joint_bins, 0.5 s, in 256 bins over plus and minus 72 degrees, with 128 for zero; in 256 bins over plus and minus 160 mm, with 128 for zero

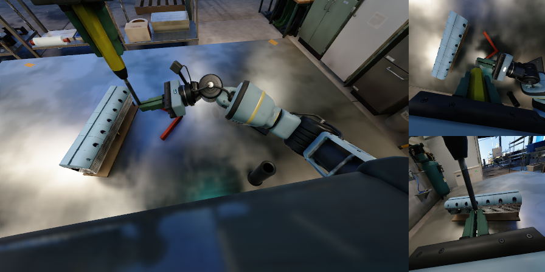R joints 88 18 -62 89 -68 38 -55, 531 120 895, 0 99 -17, 100 0 0, 4. L joints 148 26 -90 83 111 -104 59, 535 132 1061, 0 -1 -100, 0 -100 1, 30. Torso joints 320. Base. Camera 209 -11 1205, 51 -9 -85, -17 -99 0

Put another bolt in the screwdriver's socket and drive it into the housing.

129 131 128 131 129 128 132 23 129 130 127 128 129 127 126 1 127 128 128 128
